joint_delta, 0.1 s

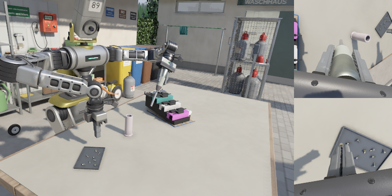R joints 96 63 -110 111 -91 72 -22, 405 -275 81, 1 7 -100, 93 -36 -2, 2. L joints 89 43 -72 88 -72 84 21, 500 125 265, 5 -50 -86, -45 -78 43, 34. Torso joints 360. Base. Camera 963 -850 526, -46 83 -32, 86 51 7

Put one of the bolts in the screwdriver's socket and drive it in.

R515486543506556494503499 L501501501500501501500490 B500500500
